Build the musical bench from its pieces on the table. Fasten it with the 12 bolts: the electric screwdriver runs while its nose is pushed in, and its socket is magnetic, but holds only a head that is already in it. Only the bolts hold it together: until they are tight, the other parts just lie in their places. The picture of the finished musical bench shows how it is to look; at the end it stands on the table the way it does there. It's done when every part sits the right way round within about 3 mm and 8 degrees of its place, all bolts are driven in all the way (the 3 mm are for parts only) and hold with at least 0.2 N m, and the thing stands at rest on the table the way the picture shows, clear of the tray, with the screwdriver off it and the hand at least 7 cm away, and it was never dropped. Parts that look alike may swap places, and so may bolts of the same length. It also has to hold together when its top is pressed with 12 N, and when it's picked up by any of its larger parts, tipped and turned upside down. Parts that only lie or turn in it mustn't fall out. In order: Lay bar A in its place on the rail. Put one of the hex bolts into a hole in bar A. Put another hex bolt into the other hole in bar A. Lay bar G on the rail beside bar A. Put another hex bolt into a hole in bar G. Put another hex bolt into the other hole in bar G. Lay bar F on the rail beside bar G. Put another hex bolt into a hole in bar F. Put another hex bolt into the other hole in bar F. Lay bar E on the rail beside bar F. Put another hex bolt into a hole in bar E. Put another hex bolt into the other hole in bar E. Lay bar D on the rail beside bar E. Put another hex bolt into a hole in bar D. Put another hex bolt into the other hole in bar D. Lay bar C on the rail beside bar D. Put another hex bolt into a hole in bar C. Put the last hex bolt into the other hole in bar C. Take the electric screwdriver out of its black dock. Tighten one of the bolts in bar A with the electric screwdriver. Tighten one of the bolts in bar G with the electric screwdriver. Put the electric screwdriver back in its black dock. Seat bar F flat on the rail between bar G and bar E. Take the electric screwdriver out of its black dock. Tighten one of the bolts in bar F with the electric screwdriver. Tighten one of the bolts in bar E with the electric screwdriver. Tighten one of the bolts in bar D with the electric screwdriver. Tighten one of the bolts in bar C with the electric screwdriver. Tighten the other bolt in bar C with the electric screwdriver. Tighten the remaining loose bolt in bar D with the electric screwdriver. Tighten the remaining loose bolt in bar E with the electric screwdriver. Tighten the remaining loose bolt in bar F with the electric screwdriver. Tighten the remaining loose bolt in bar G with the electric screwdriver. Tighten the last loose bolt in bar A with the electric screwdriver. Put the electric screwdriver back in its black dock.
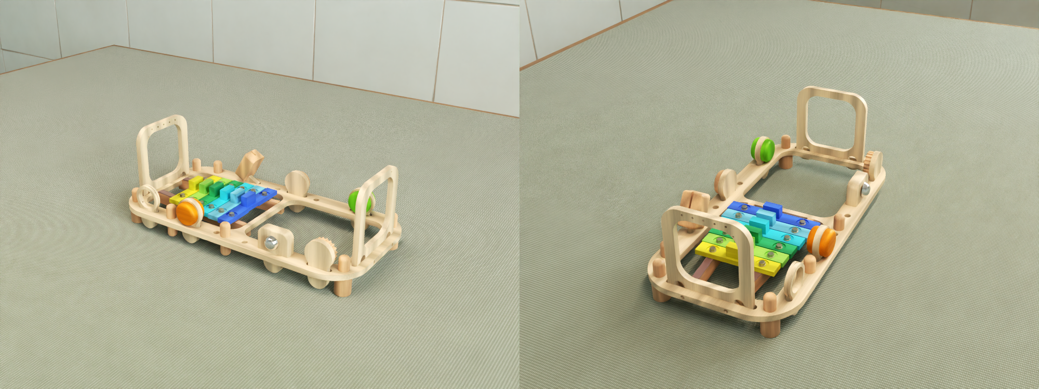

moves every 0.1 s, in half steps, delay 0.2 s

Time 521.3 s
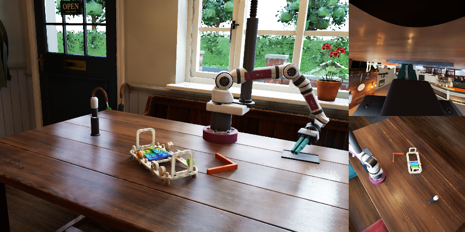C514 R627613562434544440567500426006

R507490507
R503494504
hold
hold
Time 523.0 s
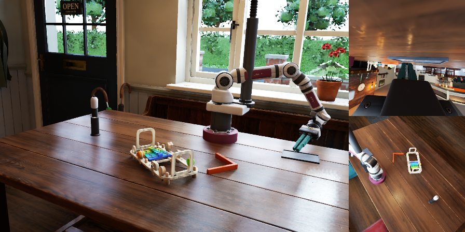C514 R629610563434544440567500426006

R487478476492520487500
R482488467489526484500
R479492463486528482500
R479494463485530483500
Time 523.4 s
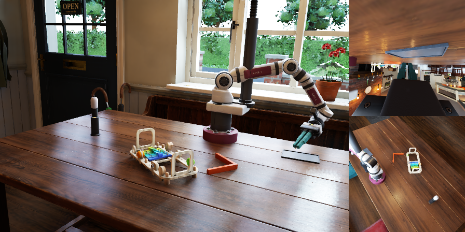C514 R626606559430547446557491418006

R479494465485530485500
R477494466485530485500
R475494466485530485500
R473494466483530485500
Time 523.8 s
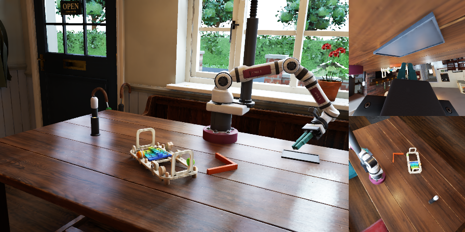C514 R622605551425551457536476410006

R473494466483530485500
R473492466483530485500
R473492466483532487500
R471492467483532487500
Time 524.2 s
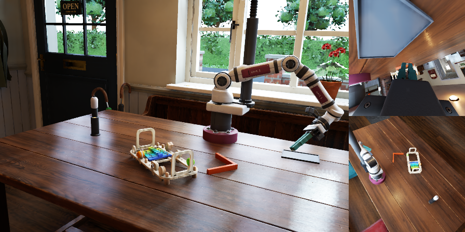C514 R617604545423555467514464408006

R469492467482530489500
R468492469482530489500
R468494471482532489500
R468496469482532489500
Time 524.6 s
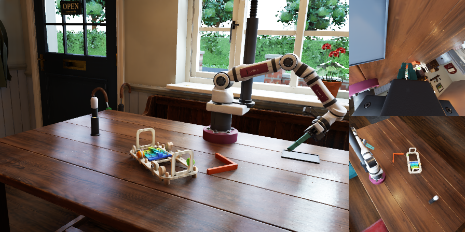C514 R611602538422558478489452413006

R468494469482532491500
R468494471482532491500
R467494474482532491500
R465492474482532493500
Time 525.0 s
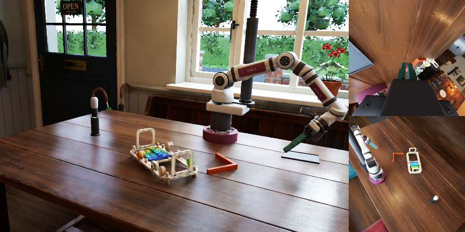C514 R604601531423562489465443425006

R465492474480532493500
R465492474480532493500
R465492476483532495500
R463492476483532495500
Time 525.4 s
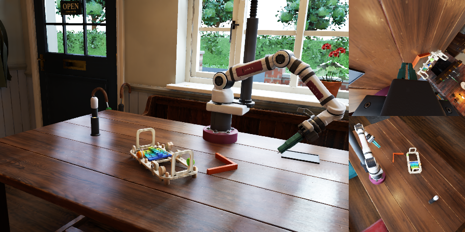C514 R595599525425566500444437447006

R463494476481532495500
R465496478481532495500
R466494480481532497500
R462494481483532497500
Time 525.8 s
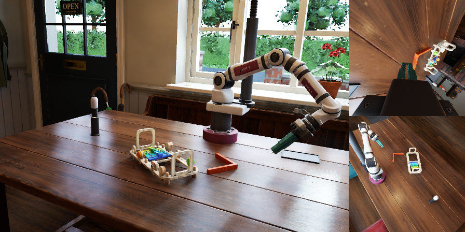C514 R588598520429570509431434471006

R462494481483534497500
R462494481481534497500
R462492481482534499500
R462492481484534499500
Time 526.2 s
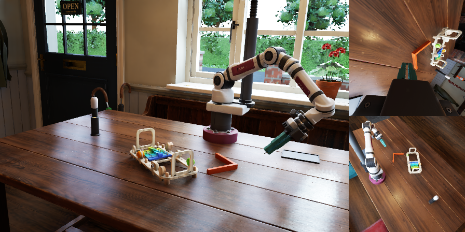C514 R580597516434573517426433498006

R460492481484532499500
R458492483482532501500
R456492484482534501500
R457492486484534501500
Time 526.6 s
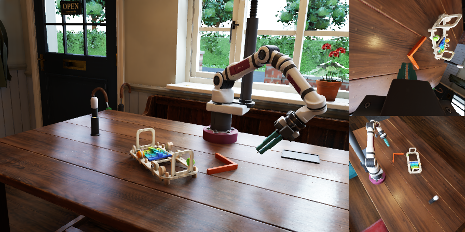C514 R571595512439576523428435524006

R455490486484534501500
R455490486484534501500
R455492486484534501500
R455492488484534503500
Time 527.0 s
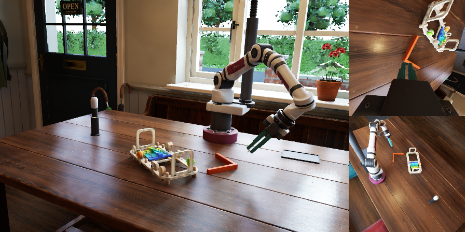C514 R562593509446579529438439550006

R455490490484534503500
R455490490484534503500
R453492490484534503500
R452492493487534505500
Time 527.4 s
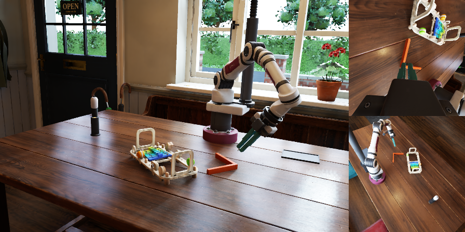C514 R553591507452582532452445568006

R450490495487536505500
R450488495487536505500
R452488495487534505500
R452490495487534505500
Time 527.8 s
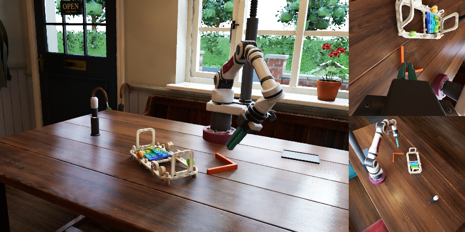C514 R542589505460584536476453585006

R453490497487534505500
R453488499487536505500
R451488501487536505500
R451488501487534507500
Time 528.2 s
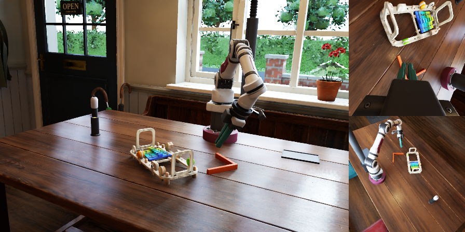C514 R532587504467587537500461592006

R449488501489534506500
R450490503489536506500
R450492505489536506500
R450492505489536506500
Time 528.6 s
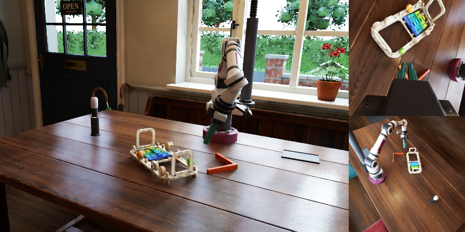C514 R521584505474589537526469592006

R450496505489536506500
R450504507489536506500
R451510509489534506500
R449514512491534506500
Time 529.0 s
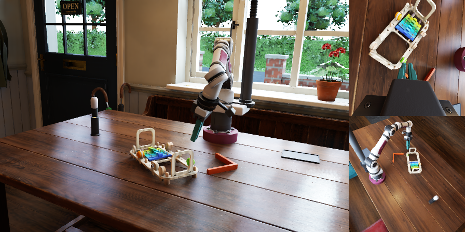C514 R510584506481591536551478583006

R450516514491536506500
R450518514491536506500
R450518514489536508500
R450518515489536508500
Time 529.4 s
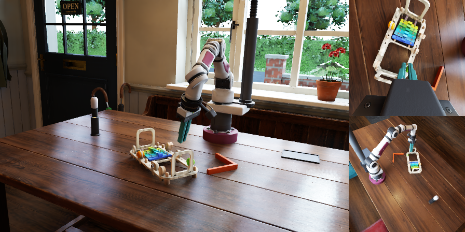C514 R500587509487593534572485568006

R450516515491536506500
R450516517491536506500
R451516519491536508500
R451518521491536508500
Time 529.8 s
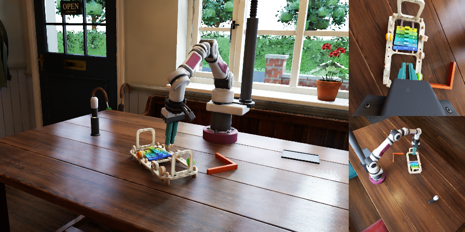C514 R490590511491595531586492550006

R451522523493536505500
R457530522493532505500
R468542514495524505500
R481548508497514505500
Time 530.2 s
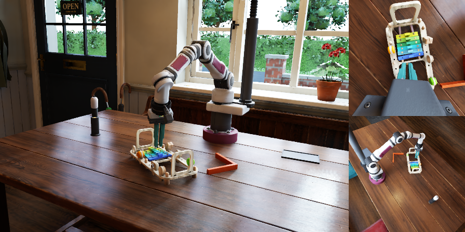C514 R479596517495596527597498523006

R491540504
R498528500
hold
hold
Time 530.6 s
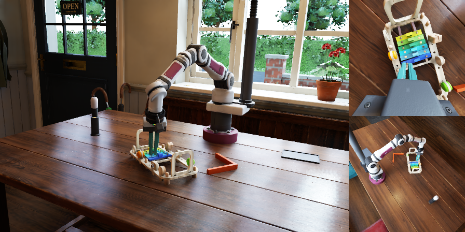C514 R477603518495596526599500516006

hold
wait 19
R500502502498500500500
R500504502496498503500
R500504502496496503500
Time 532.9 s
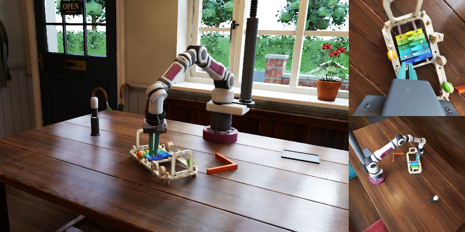C514 R477604518495596526599501517006

R500504500500494502500
hold
R500502500
hold
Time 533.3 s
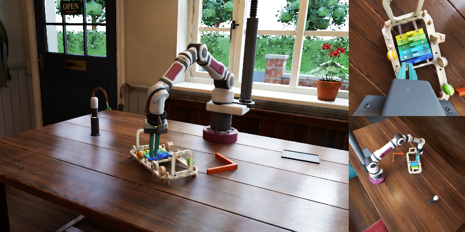C514 R477605518493597524598502519006

hold
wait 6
R500500498502500500500
hold
R500500500504500499500
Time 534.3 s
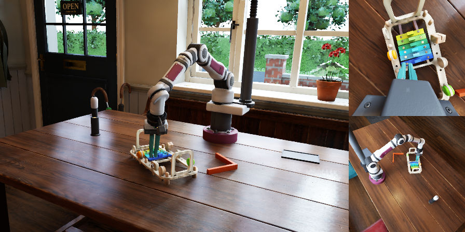C514 R477605518493597525598502520006

hold
hold
hold
hold
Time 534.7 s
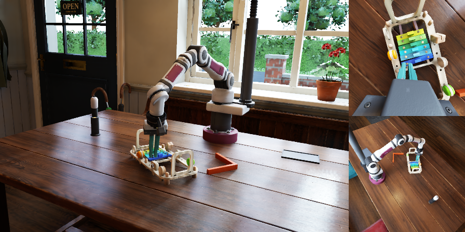C514 R477605518493596527598502520006

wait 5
R500502500
R500504500
R500508500
R500508500
hold
R498502500
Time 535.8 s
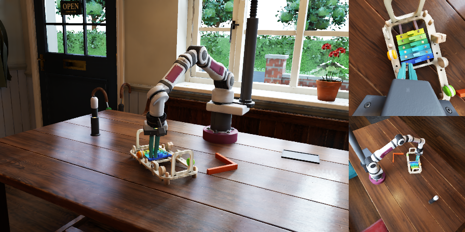C514 R477606518493596527598502520006

hold
R498500502
R498500502
hold
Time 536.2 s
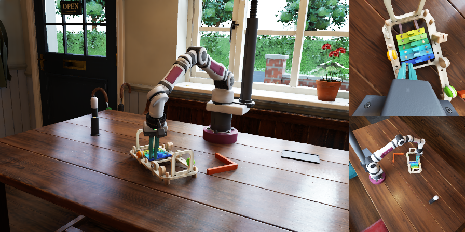C514 R476607518493596527598502520006

hold
hold
hold
hold
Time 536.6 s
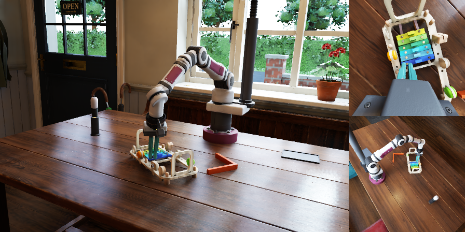C514 R476607518493596527598502520006

hold
hold
R500500500500500500514
R500500500500500500506
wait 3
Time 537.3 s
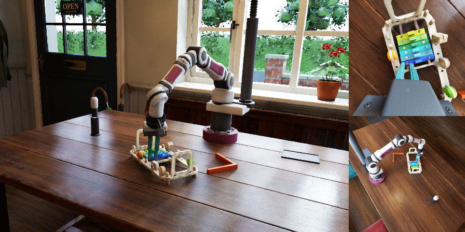C514 R476607518493596527598502520019

hold
hold
hold
hold
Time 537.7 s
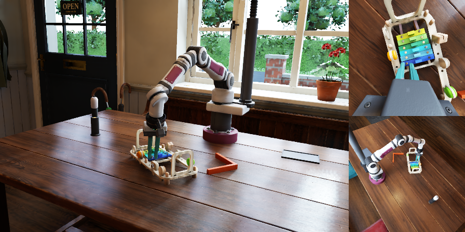C514 R476607518493596527598502520012

hold
hold
hold
hold
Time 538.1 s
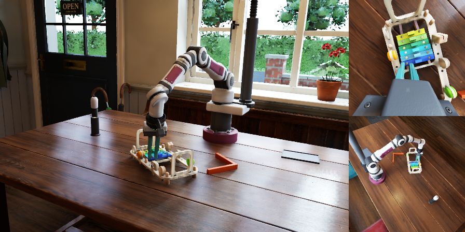C514 R476607518493596527598502520012

hold
hold
hold
hold
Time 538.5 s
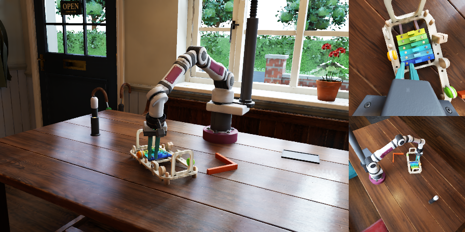C514 R476607518493596527598502520012

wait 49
R500486500
R500466502
R489448508498494498500
R470436516495486495540
R452438527495478493540
R436452540493472493540
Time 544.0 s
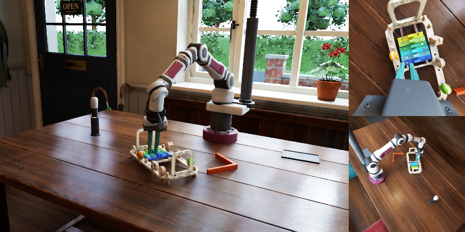C514 R474599519493597525597501523012

R426462549491466494537
R422466551491464496500
R425470555491464498500
R426472561492464500500
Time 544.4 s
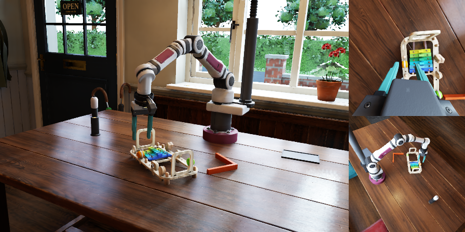C514 R463590527493598518592499540052

R429474566492464501500
R432474570493464503500
R432474572495464505500
R435474575497464507500
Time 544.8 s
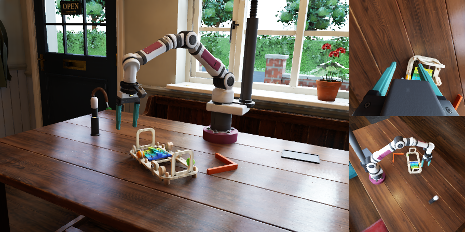C514 R447583539491599509578501563060

R438474581498464511500
R441472586498466513500
R445470588500466512500
R449470587503466514500
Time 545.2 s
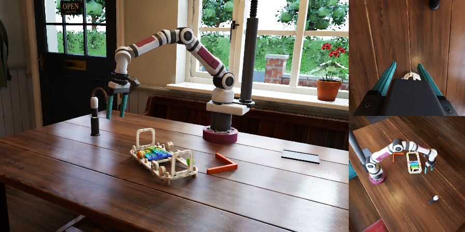C514 R433578555484599502558507581060

R452470588505468513500
R456468592507470515500
R461468595509470515500
R467470594511470516500
